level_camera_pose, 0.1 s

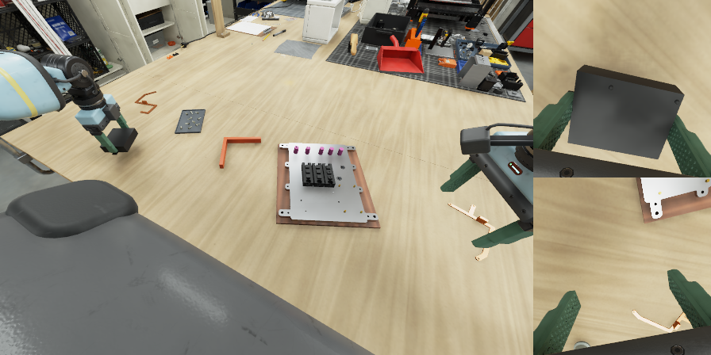R 327 291 157, 0 100 0, 6 0 100, 91. L -476 429 495, 0 100 0, -2 0 100, 90. Base. Head 28 52. Camera 491, 0 79 61, 100 0 0
R582573289500600500506500600091 L381607374500600500498500600090 B500500500 E500500

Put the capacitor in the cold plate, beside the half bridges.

L389602371500600500506500600080
